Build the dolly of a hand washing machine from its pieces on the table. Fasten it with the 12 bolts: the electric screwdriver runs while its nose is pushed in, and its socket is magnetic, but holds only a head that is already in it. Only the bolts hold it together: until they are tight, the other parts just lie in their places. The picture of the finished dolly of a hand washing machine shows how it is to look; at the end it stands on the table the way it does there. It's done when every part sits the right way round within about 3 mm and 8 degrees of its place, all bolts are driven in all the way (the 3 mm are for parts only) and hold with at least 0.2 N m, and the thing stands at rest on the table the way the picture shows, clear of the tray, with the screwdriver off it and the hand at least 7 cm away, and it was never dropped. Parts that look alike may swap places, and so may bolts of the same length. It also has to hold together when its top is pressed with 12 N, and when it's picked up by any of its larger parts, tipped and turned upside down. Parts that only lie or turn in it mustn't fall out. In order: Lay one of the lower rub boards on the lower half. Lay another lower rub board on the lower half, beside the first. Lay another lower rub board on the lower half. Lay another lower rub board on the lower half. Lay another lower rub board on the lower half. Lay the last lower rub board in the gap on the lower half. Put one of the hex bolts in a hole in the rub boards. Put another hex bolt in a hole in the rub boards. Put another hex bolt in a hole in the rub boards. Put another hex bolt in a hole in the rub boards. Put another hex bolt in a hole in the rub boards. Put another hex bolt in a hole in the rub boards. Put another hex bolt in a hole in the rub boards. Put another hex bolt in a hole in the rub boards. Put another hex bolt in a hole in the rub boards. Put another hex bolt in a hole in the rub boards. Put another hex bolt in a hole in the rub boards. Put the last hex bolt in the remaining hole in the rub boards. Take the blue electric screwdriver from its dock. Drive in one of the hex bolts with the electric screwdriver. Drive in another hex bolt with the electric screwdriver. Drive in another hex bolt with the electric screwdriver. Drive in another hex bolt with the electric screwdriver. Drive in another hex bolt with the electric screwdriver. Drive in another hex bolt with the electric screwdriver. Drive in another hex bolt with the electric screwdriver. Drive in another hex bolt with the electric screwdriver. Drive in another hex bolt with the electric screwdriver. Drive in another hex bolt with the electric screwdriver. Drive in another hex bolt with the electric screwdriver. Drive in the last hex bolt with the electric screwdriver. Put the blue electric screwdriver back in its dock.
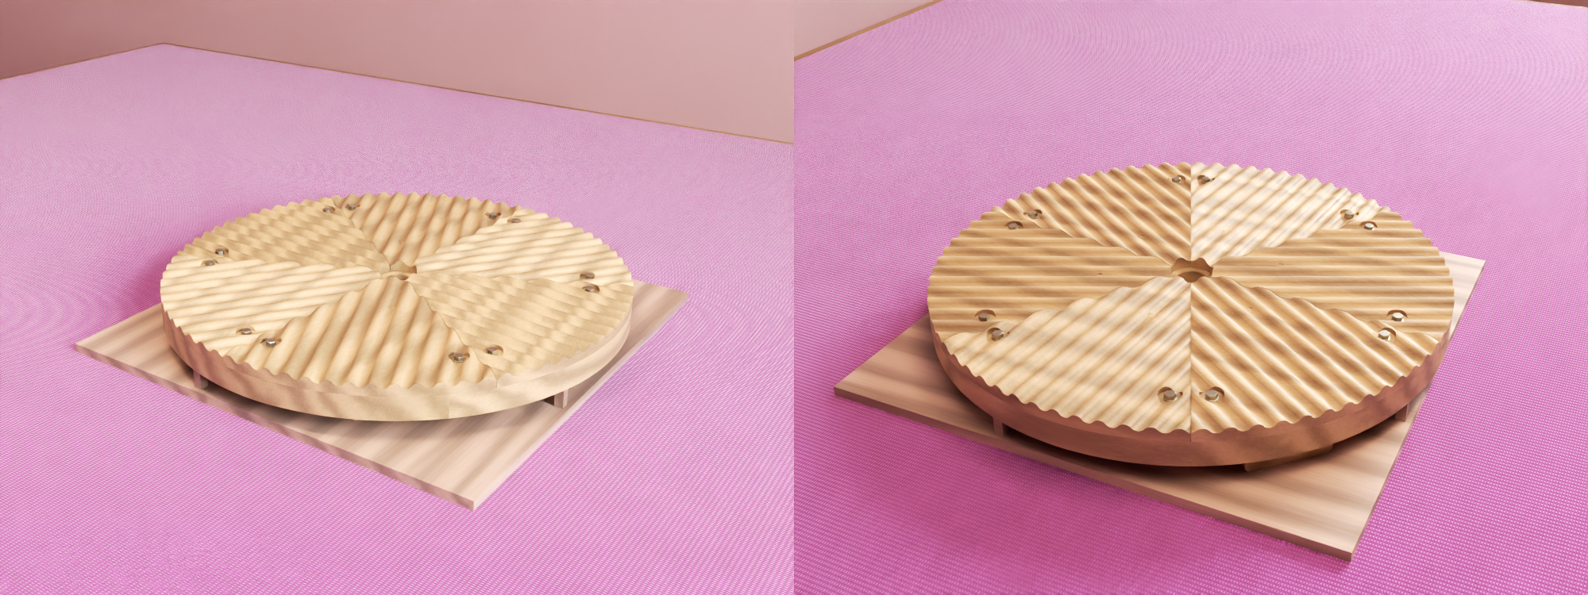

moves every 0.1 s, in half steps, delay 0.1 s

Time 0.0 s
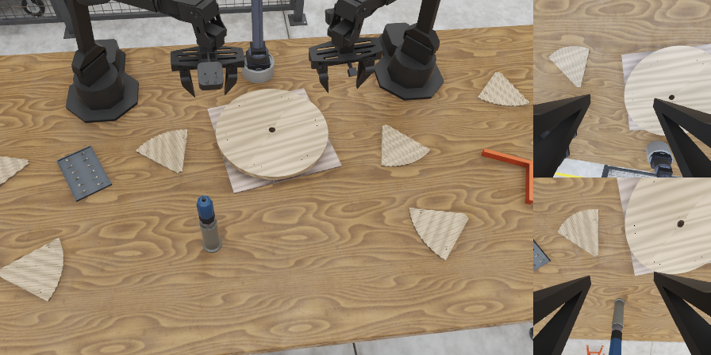C557 R471687424499600501599501512066 L545687432501600501401501489066

R500486500497500495500 L500486500497500503500
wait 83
R496484501498500498460 L502486500497500503460
R482486498500494502460 L516482493497494505460
R464490498503486507460 L532480482498488508460
R434506494507474514460 L565482465502474511460
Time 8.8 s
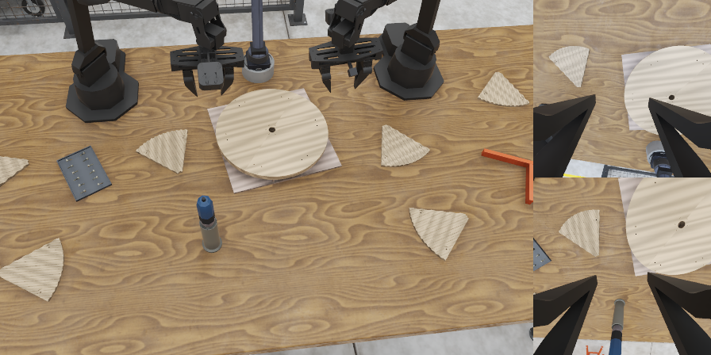C557 R470687424497600502599502515044 L546687432501600502401501488046

R408526493514466521466 L595482449505462515464
R391542495519460525500 L621486440506450520500
R384560498523456525500 L636494439506444522500
R387580503529456527500 L642498448505440524500
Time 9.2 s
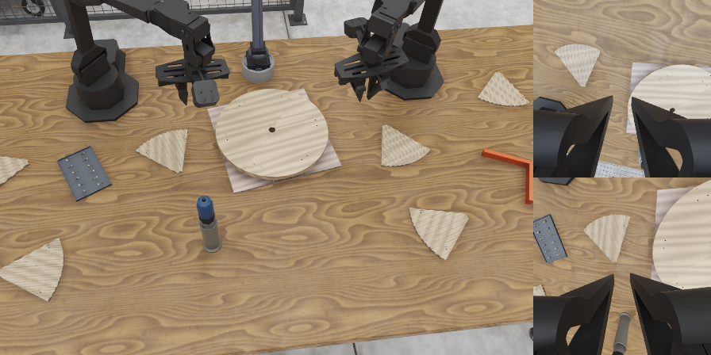C557 R455696423481598511592513538009 L563688422493599507406495465011

R393594504533458525500 L642502457505440524500
R398600507536460522500 L642504465505438526500
R404602508537462518500 L644508469503436525500
R412610512540464515500 L644512477501432525500
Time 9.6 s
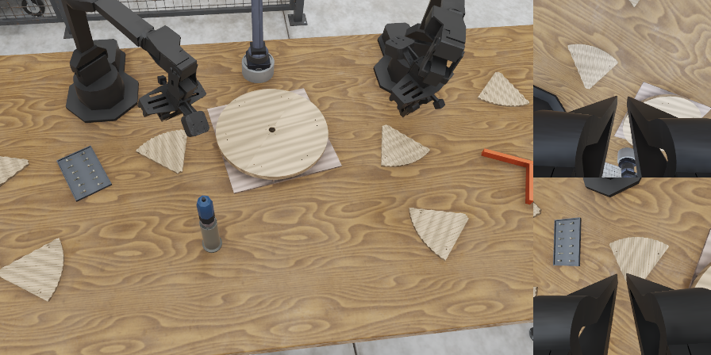C557 R441710424466591522579515559009 L583692416480598508422489439010

R417614515540466513500 L644514486499430524500
R425614517539470510500 L644516494497428524500
R431610518535474507500 L645518500495426523500
R446592515528480504500 L646520506493424523500
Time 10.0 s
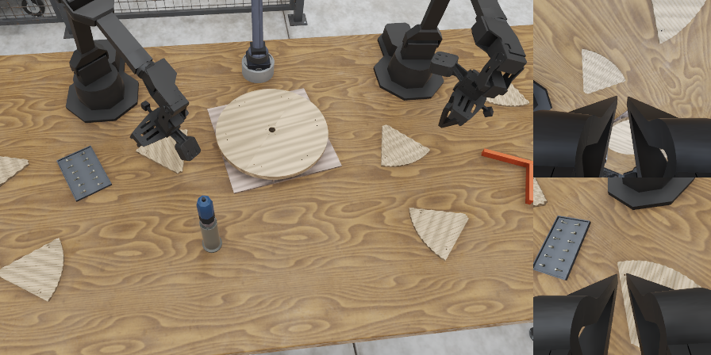C557 R427731427453581536564503577009 L610698413465594499457483411010

R461570512520486502500 L645522512493422523500
R476542507 L645522521491422523500
R487522503504496501500 L646524527490420520500
L646524533490420518500
